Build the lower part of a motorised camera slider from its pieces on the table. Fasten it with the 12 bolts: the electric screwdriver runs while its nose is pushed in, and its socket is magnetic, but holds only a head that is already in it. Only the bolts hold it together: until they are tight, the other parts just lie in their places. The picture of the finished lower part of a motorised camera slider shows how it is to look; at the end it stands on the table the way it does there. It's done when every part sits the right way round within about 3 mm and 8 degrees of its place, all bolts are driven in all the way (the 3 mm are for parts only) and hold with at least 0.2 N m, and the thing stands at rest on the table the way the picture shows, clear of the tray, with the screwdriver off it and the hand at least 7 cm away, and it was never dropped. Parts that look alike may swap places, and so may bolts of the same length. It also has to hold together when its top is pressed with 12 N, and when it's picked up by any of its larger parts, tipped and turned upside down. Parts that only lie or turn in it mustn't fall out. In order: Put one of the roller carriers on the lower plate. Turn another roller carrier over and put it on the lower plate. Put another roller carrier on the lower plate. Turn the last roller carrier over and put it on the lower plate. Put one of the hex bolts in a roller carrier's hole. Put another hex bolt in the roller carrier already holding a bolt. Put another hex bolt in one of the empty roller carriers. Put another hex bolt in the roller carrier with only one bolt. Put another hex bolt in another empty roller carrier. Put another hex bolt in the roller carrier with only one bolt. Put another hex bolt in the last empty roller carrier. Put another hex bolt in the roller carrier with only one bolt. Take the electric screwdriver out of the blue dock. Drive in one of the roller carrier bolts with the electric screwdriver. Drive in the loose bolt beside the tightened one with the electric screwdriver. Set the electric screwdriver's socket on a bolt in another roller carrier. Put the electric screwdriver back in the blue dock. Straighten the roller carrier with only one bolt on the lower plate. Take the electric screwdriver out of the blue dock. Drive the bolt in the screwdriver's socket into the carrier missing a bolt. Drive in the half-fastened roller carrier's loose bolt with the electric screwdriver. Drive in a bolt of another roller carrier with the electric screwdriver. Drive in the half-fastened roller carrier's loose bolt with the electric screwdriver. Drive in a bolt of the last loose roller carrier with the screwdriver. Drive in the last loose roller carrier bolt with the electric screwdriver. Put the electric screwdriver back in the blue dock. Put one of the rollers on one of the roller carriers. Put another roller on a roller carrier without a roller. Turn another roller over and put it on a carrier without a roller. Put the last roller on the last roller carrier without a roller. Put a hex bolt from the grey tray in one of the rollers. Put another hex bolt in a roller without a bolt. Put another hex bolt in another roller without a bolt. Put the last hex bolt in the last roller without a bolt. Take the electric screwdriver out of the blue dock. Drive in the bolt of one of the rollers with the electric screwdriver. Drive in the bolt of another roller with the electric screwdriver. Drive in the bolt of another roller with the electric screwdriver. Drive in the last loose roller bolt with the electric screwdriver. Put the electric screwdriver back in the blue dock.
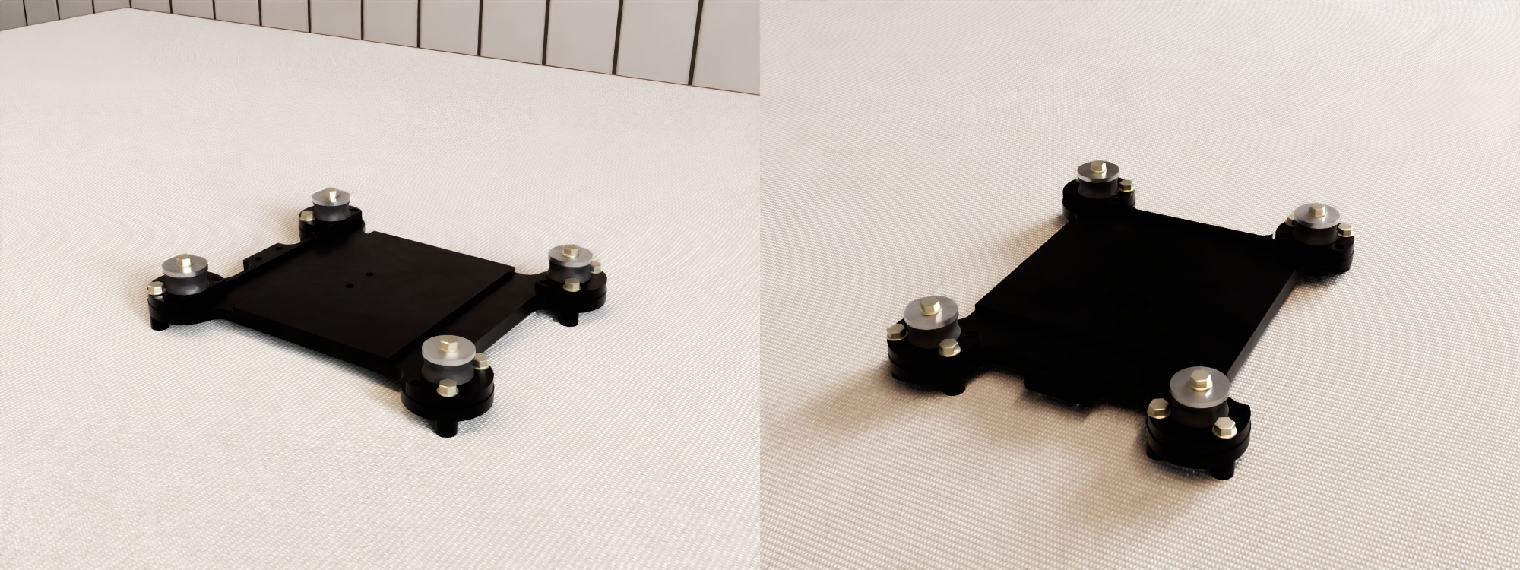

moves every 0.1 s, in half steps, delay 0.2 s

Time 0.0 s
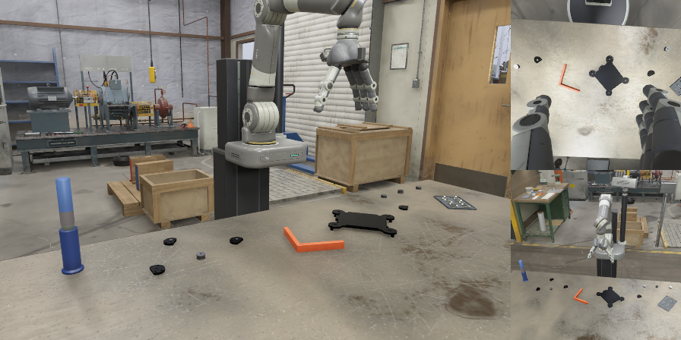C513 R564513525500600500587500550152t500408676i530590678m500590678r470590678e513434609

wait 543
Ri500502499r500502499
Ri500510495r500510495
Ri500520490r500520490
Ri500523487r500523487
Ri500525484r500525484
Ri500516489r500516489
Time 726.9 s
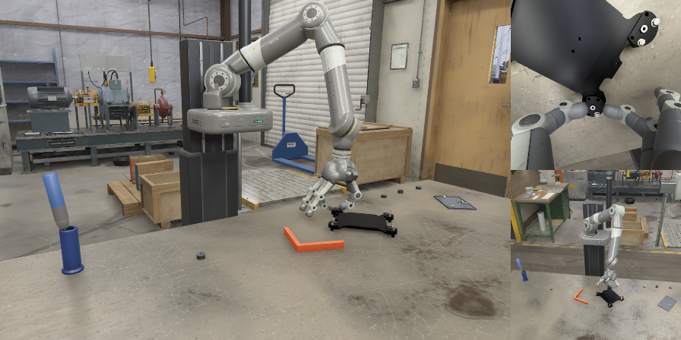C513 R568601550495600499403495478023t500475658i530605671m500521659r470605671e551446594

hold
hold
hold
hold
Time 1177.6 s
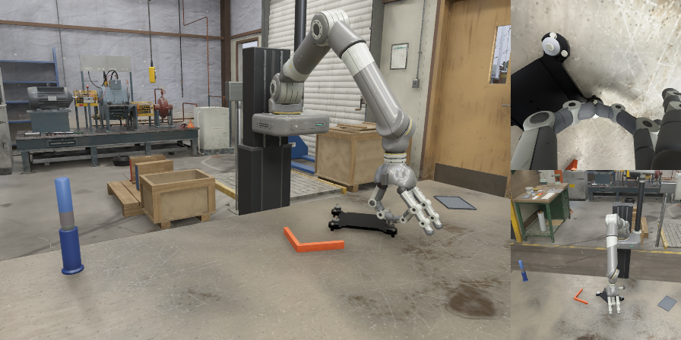C513 R602597510505600495568493427000t500488658i530615665m500508660r470615665e559455567

R495500497
hold
R500498500
R503492503
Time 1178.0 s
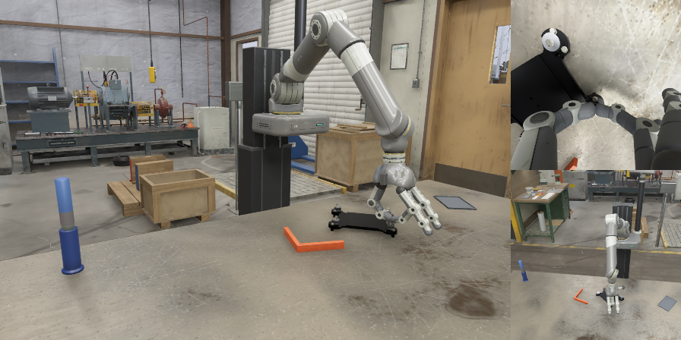C513 R600597509505600495568493427000t500488658i530615665m500507660r470615665e558455567

R505486503
R504484502
R501482502m500499499
R501484502t500496500i500503498m500505500r500503497
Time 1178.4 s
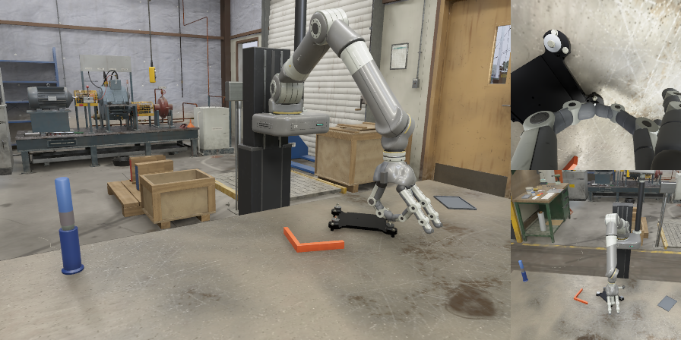C513 R601595509505600495568493427000t500488658i530615665m500507660r470615665e558454568

R500488500t500488502i500508494m500514500r500508494
R500494500t500484501i500509492m500518500r500510492
Rt500487501
hold
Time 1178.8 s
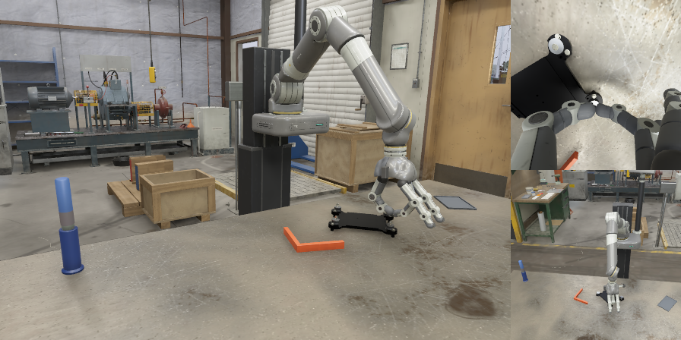C513 R601592510505600495568493427009t500482658i530620661m500514660r470620661e558452569

Rt500497499i500505496
Ri500505496
hold
Ri500503497
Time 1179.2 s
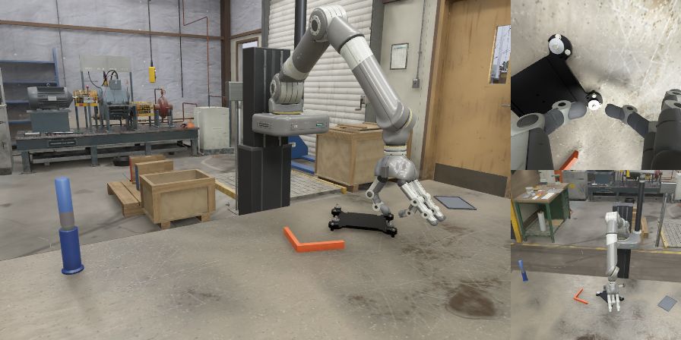C513 R601592510505600495568493427029t500473658i530621660m500525660r470625657e558452569

hold
hold
hold
hold
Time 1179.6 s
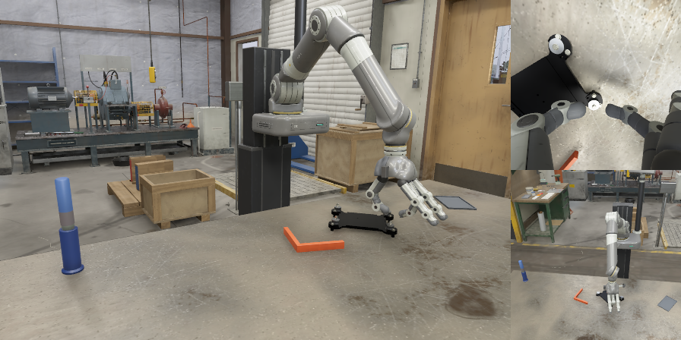C513 R601592510505600495568493427030t500472658i530625657m500526660r470625657e558452569

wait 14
R500496500
R500484500e496486498
R500474500e496474495
R499474498
R500486500
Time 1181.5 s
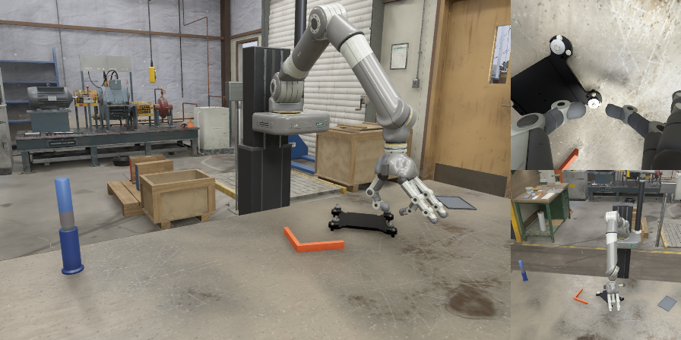C513 R601588510505600495568493427030t500472658i530625657m500526660r470625657e557448569

R500494500
hold
hold
hold
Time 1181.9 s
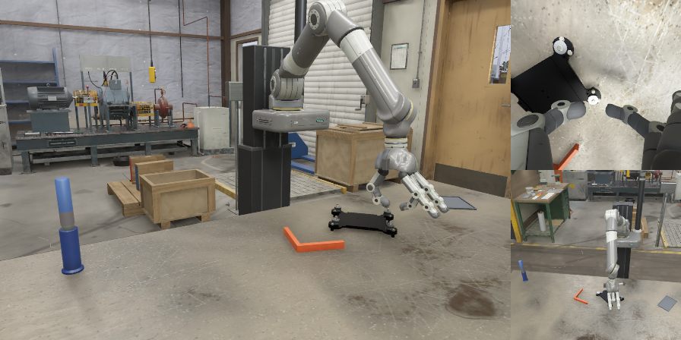C513 R601586510505600495568493427030t500472658i530625657m500526660r470625657e557447569

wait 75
R500488503
R498472504
R495450512501500502500
R490436522503500503500
